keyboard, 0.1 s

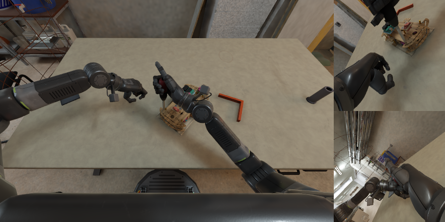R -73 348 327, -99 -9 -9, -8 -10 99, 0, tips 66 94 79, 22 34 72, 5 29 62, -11 28 63, -30 56 80. L -142 512 381, 1 100 0, -87 1 -50, 4, tips 17 -33 106, 19 -61 108, 7 -44 74, -10 -40 66, -21 -39 59. Base. Head 0 55. Camera 589, 0 85 53, 100 0 0

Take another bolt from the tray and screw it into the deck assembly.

R> a1 s1
